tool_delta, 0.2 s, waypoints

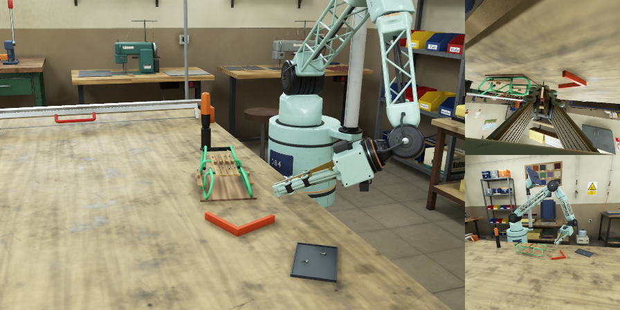R 142 471 1214, -87 45 22, -25 -2 -97, 6. Base. Camera 547, 0 30 95, 100 -1 0

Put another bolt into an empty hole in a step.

R483452521496483497494
